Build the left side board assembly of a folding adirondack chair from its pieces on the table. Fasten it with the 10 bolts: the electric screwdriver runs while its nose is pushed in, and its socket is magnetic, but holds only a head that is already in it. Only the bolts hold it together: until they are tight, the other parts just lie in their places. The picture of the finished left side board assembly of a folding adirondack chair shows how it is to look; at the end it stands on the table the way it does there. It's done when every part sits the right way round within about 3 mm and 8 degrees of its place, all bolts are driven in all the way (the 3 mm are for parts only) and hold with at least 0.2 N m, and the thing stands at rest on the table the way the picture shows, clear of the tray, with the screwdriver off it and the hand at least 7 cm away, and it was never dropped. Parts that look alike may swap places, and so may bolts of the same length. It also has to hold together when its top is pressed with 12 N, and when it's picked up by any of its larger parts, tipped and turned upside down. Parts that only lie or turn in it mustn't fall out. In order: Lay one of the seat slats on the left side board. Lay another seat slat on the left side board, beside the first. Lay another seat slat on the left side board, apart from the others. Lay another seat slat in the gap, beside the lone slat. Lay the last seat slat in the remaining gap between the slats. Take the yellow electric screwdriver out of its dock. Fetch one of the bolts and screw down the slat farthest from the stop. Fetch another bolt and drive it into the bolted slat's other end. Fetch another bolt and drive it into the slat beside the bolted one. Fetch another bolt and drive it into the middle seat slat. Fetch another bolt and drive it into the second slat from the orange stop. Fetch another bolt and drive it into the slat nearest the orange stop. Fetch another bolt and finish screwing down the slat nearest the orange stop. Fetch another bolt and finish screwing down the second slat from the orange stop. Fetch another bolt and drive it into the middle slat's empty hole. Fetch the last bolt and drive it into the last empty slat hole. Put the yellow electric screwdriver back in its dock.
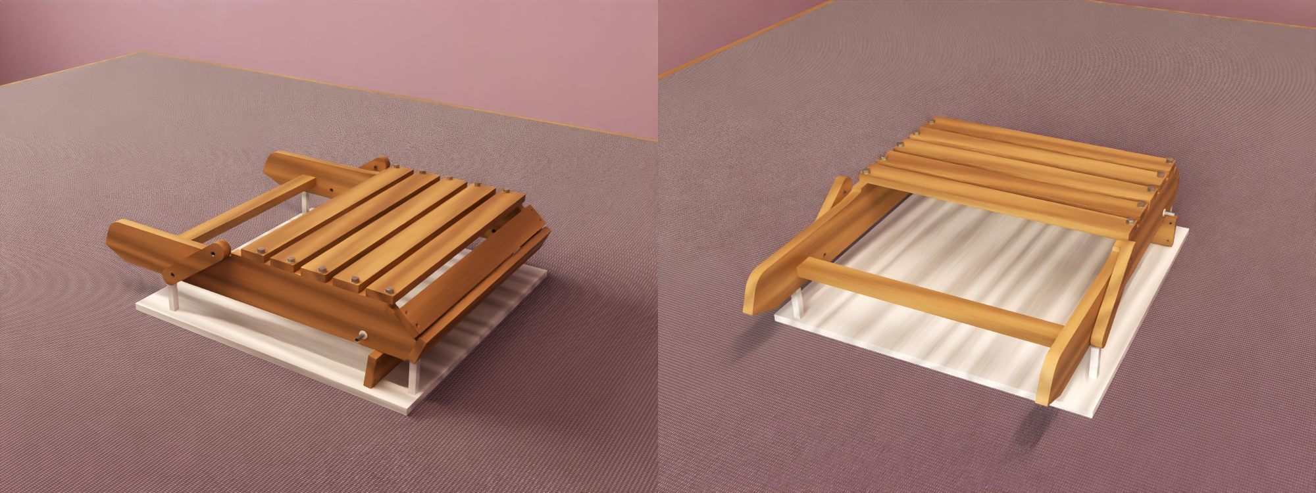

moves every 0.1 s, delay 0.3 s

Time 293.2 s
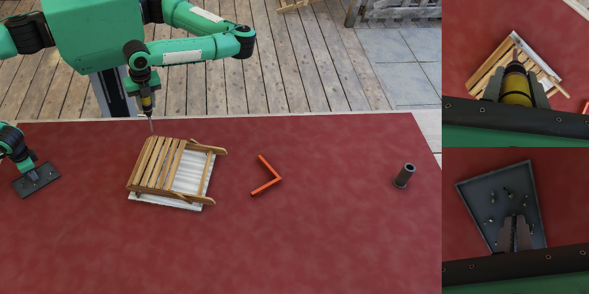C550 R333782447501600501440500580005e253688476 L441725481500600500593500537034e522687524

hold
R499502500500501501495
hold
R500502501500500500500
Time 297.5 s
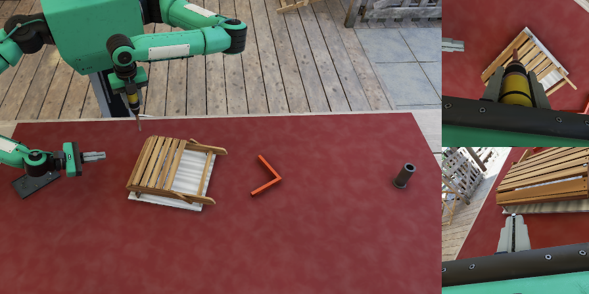C550 R403757454590525535529527408002e270717465 L431714472500600501593500537034e511676515

R511497506 L481504484
R506498504 L488507491
R503498503499500500500 L494509497
L499508500
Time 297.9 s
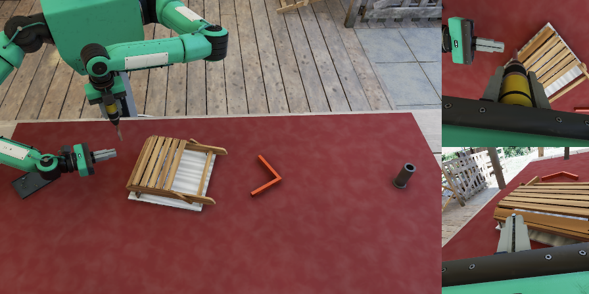C550 R413754455592511537537502407002e276728464 L417713459500600501593499537034e497675504

L500504501
R500499501
L500499502
hold
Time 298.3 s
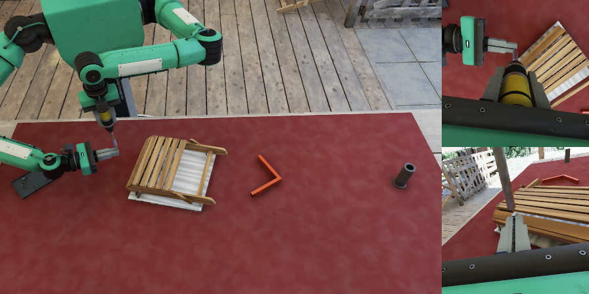C550 R414754456592510537537500407002e277729464 L413718456500600500593500537034e493677502

hold
hold
hold
hold
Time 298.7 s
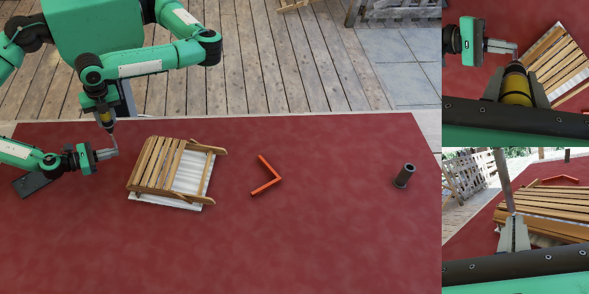C550 R414754456592511537537500407002e277729464 L413718456500600500593500537034e493677502

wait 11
L501500501
L502502501
L502503501
L501502501
L500502501
L500502502
